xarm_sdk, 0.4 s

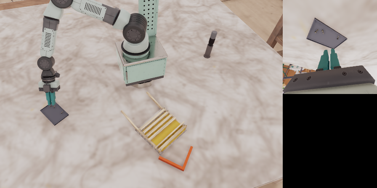R 111 -547 89, 47 -18 -86, 27 96 -6, 10. Camera 901 -280 1010, -59 19 -78, 30 95 0
arm.set_servo_cartesian([111.3, -547.1, 88.7, -175.9, 29.9, 166.6])
arm.set_gripper_position(93)

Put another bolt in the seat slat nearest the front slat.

arm.set_servo_cartesian([81.0, -558.7, 36.8, -179.9, 30.0, 160.9])
